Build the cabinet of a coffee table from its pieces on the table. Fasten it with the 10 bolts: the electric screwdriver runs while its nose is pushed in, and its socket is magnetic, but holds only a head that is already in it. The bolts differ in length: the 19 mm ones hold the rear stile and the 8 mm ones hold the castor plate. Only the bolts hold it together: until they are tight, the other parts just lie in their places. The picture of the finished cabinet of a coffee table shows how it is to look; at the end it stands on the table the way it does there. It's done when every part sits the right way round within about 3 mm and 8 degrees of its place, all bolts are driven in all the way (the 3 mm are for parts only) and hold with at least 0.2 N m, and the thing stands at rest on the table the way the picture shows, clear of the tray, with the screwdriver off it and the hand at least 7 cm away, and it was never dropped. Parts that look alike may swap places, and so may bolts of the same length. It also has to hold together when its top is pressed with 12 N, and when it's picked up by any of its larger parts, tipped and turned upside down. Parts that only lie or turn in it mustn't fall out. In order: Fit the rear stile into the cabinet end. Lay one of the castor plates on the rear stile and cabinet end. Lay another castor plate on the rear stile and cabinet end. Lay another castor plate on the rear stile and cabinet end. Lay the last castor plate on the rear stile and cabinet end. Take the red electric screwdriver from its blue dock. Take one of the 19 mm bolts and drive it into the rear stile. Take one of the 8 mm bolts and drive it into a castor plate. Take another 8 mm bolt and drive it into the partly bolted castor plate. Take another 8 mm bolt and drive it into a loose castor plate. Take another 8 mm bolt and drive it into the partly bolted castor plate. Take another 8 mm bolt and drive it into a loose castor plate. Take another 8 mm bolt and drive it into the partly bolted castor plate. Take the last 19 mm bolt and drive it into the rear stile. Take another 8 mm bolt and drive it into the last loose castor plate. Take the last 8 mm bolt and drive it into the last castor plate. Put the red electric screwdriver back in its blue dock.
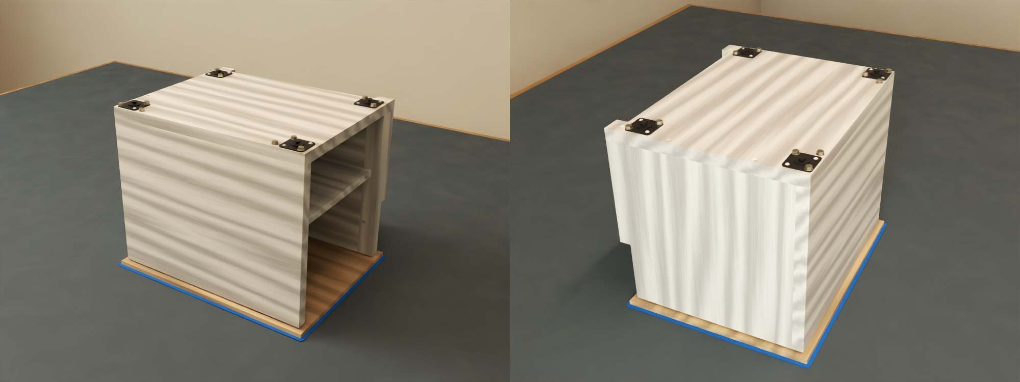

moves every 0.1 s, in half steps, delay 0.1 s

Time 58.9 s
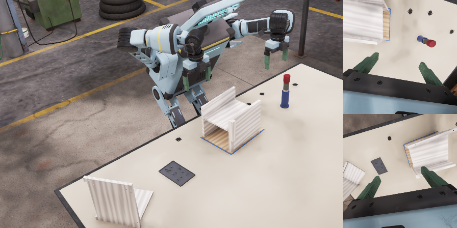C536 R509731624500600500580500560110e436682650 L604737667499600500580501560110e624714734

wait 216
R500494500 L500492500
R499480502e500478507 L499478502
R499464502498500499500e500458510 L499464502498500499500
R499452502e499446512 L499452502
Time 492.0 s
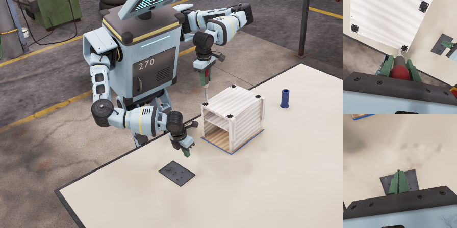C536 R492799589521597514568496426002e405739593 L518743647501600502438502421035e569687704

R526426576526506472500
R525428578526506472500
R525430578526506472500 L500508500
R525430575524506473500e480508500
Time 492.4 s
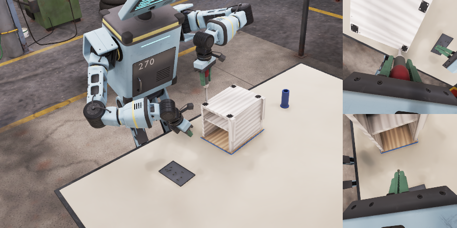C536 R497781608544584532563497422002e396741593 L518743646500600502438502421035e569687704

R524430569522504476500 L502508501
R521440552517502483500
R519450536511502488500 L502508501
R513466519506500495500
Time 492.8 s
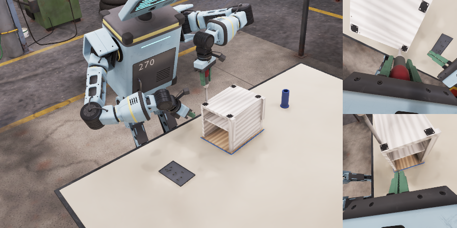C536 R501768621556572541560499420002e395741593 L518743647500600502438501421035e569687705

R509476509
R505488504 L499508502
Le500496500
hold
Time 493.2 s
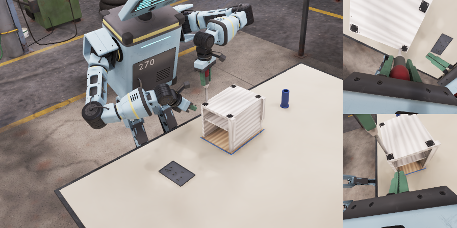C536 R503762624558569543560500420002e397740593 L518743647500600501439501421035e569688705

L497508500
hold
R501502498 L498510499
hold
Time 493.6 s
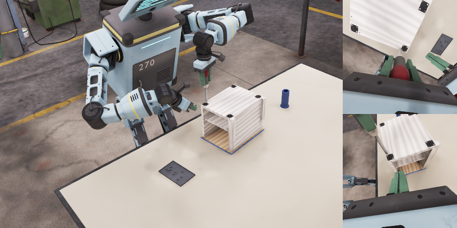C536 R503762624558569543560500420002e397741593 L518743647501600501438502421035e569687704

hold
L498508499
hold
L501508498
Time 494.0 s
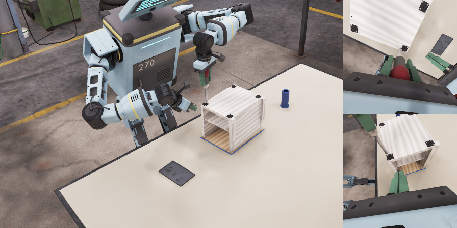C536 R504763624558569543560500420002e397741593 L518743647501600502439502421035e569687704

hold
hold
hold
L500508500
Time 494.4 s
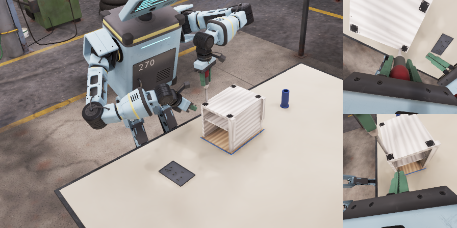C536 R503763624558569543560500420002e397741593 L518743646500600502438502421035e569687704

L502508501
hold
hold
L499508502
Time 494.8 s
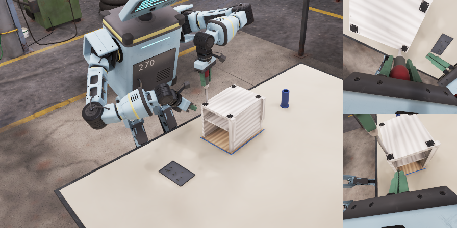C536 R503763624558569543560500420002e397741593 L518743647500600502439501421035e569687705

hold
L499510502
hold
hold
